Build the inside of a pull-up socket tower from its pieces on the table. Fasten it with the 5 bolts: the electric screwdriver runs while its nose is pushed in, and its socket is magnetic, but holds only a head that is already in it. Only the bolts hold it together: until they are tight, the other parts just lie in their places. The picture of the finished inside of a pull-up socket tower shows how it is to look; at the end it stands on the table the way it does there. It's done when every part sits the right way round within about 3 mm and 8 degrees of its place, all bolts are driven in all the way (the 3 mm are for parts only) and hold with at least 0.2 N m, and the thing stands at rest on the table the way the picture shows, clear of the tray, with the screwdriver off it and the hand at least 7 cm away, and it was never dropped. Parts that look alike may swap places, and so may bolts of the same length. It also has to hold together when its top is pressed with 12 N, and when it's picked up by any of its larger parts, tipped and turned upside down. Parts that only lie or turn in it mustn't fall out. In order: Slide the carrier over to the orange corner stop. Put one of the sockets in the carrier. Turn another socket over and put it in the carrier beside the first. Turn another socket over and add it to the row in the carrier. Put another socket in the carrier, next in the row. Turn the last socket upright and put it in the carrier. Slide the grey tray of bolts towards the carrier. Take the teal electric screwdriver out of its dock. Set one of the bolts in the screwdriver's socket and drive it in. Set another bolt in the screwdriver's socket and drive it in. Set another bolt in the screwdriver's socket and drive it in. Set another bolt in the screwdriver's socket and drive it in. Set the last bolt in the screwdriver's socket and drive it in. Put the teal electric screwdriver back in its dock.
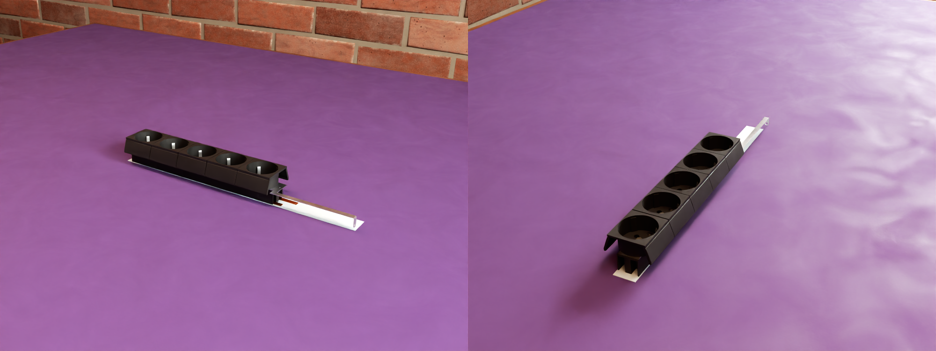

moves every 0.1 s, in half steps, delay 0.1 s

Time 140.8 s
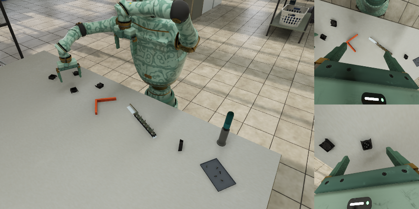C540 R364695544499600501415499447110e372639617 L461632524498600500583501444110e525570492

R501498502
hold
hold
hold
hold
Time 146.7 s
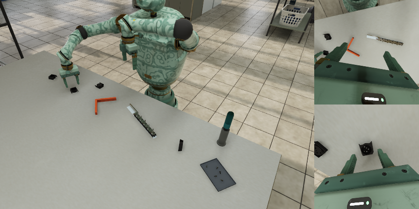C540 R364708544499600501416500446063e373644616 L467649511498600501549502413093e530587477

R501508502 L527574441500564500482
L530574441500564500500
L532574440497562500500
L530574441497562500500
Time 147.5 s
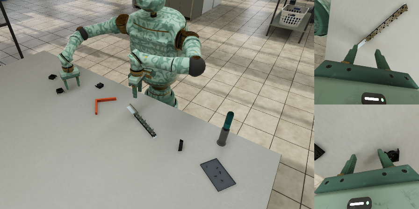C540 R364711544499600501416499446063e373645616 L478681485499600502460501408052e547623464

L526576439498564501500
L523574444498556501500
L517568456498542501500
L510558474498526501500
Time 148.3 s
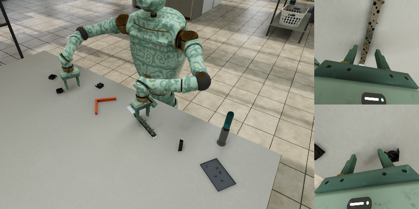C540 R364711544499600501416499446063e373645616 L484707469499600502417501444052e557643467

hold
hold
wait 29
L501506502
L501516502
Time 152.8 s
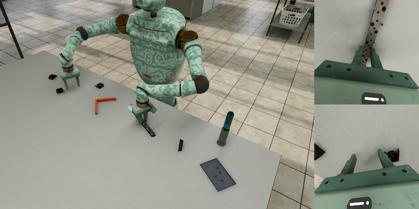C540 R364711544499600501416499446063e373645616 L484716469500600501417500444021e556648468

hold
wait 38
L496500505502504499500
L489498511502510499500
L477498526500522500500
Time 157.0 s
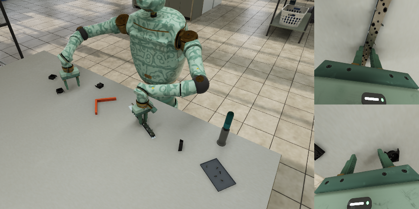C540 R364711544499600501416499446063e373645616 L484716469500600501417501445021e556648468

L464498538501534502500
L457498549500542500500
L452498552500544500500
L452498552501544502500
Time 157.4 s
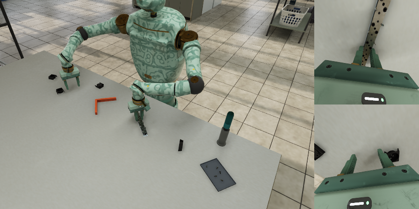C540 R364711544499600501416499446063e373645616 L477716476501600501407501464021e548650468

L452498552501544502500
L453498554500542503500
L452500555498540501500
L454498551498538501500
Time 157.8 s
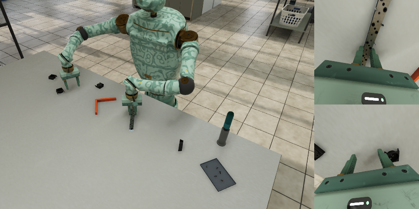C540 R364711544499600501416499446063e373645616 L467716488500600501400500496021e537652470

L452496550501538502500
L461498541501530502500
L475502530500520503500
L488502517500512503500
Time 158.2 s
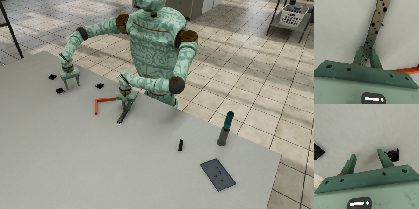C540 R364711544499600501416499446063e373645616 L457716498500600501402500522021e526653473

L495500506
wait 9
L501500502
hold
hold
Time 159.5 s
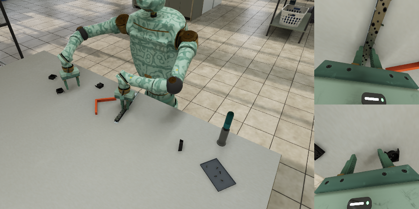C540 R364711544499600501416499446063e373645616 L456716500499600501404499526021e524654474

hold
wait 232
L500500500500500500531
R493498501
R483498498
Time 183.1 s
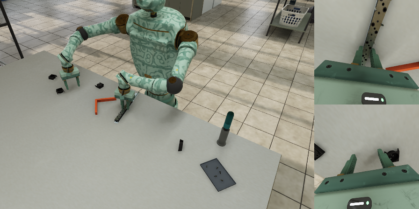C540 R364711544499600501416499446063e373645616 L456716500499600501404499527038e524654474

R461498495498498501500
R437500491498496501500
R422500487500496500500
R420498489501496502500
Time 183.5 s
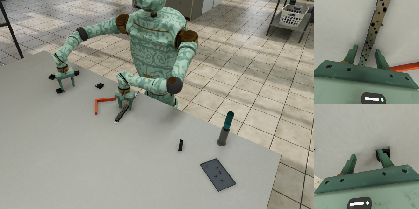C540 R354711543499600500417499445063e373646614 L456716500499600501404499527052e524654474

R435496492
R459496496
R479496499
hold
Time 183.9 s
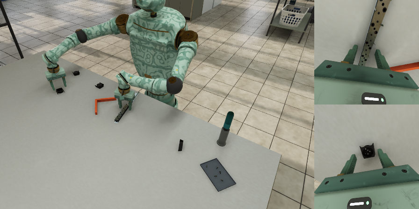C540 R342711541499600501417499444063e373647607 L456716500499600501404499527052e524654474

hold
hold
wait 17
R500502500
R500508500
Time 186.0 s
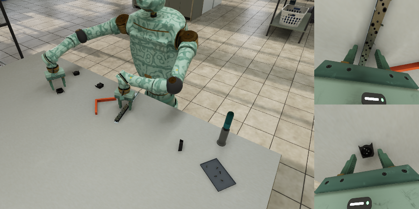C540 R342711541498600501417499444063e373647607 L456716500499600501404499527052e524654474

R502518499
R500528500
R501530502
R501524502
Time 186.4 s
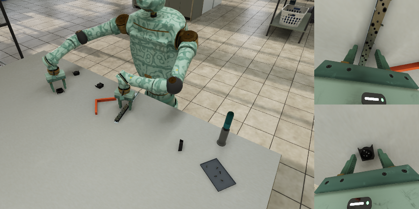C540 R342715541498600501417499444063e374648606 L456717500499600501404499527052e524654474

R501514502500498500500
R500506500
R502502499
hold
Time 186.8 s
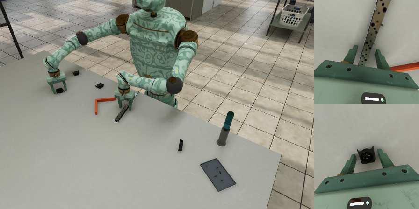C540 R342718541498600501418499443063e374650606 L456716500499600501404499527052e524654474

hold
R501500502500500500460
R501500502500500500460
R498500501500500500460
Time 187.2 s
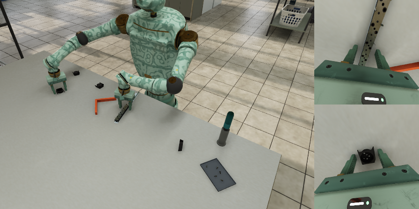C540 R342719541498600501418499443050e374650605 L456716500499600501404499527052e524654474

R500498500500500500490
R500498500499500498490
R501498502500500500490
hold
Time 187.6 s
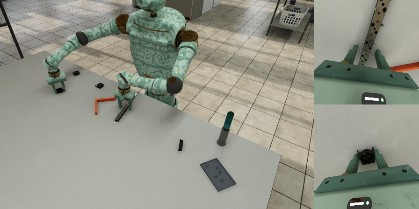C540 R342719541499600501418499443045e375650605 L456717500499600501404499527052e524654474

hold
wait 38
R500490500 L501490502
R500478500 L501478502
R510456497500504500500 L508458494
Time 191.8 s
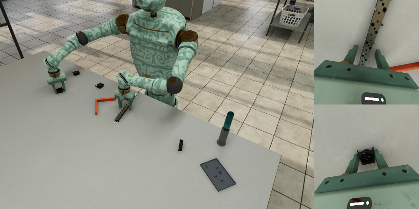C540 R342718541498600501418499443045e374650606 L456716500499600501404499527052e524654474

R528438493500506500500 L516440485
R556442487500512500500 L536444465e538466478
R582462482500518500500 L557464443500498497500
R600482478502522499500 L572482429
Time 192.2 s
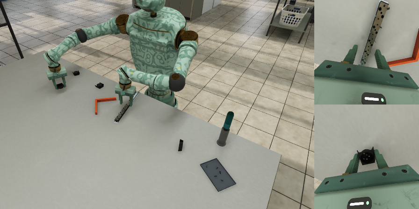C540 R347707539498600500415498447045e373646608 L459706496499600501404499527052e528647470

R606492476502524499500 L576488428502498499484
R608496476500524500500 L577492433500498500500
R610496478500524500500 L577492433
R610496478502524499500 L578494431499498498500
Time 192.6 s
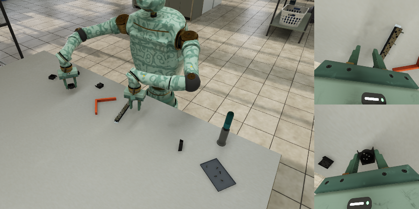C540 R368705535497600501408497462045e373645608 L474703482499600501403499525036e547644467

R608498476502522499500 L577494430500498497500
R608500476500522500500 L576496428
R610500475500524500500 L578496427499498498500
R607496475500524500500 L578494427499496498500
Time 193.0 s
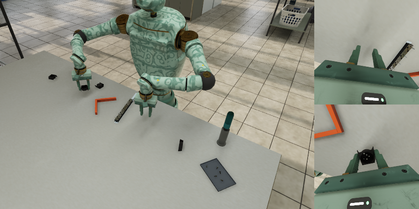C540 R390705530496600502403497478045e374646600 L490702467500600501403500524036e564642468

R607492478500524500500 L578492424
R605492479500522500500 L575492424500498500500
R605494479500522500500 L575494427500498500500
R604496477500524500500 L576494431499498498500
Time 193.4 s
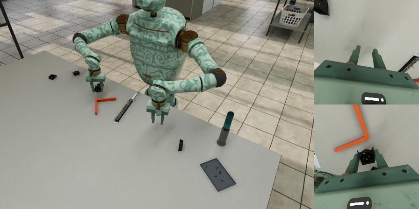C540 R412703525496600502400496495045e377646587 L506700451500600501403500522036e577640471

R606498476499524498500 L580494433499498498500
R603496476499524498500 L580492433499498498500
R601494477500524500500 L577492433
R604492477500524500500e559494419 L569504439499498498500
